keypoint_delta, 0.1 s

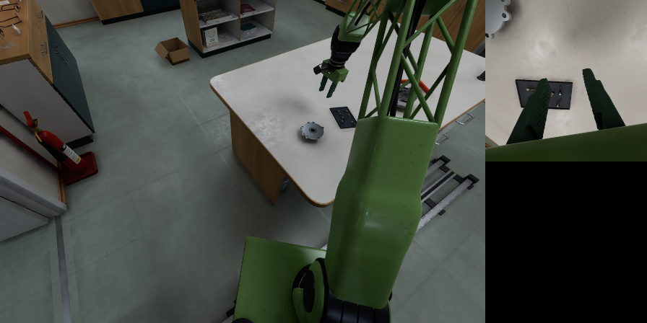R 390 605 819, 1 100 0, -43 0 90, 45. Base. Head 10 55. Camera 725, 0 82 57, 100 0 0

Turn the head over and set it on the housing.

R500504496500497483508503496
